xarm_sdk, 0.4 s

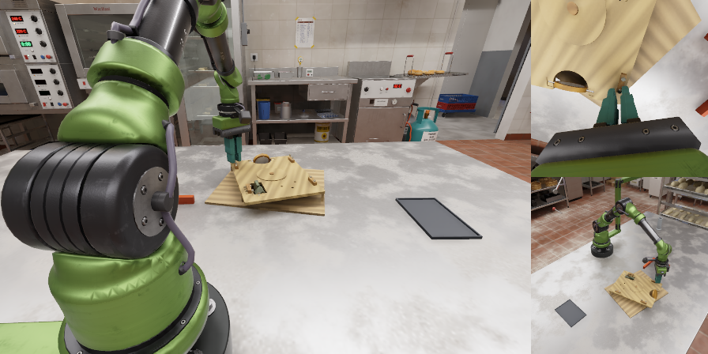R 506 -49 60, 0 0 -100, -63 78 0, 11. Camera -174 -122 314, 90 -2 -43, -3 -100 -1
arm.set_servo_cartesian([506.5, -49.1, 60.0, -180.0, 0.0, -140.9])
arm.set_gripper_position(101)

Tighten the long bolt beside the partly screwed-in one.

arm.set_servo_cartesian([502.9, -45.7, 60.0, -179.6, -0.2, -105.3])
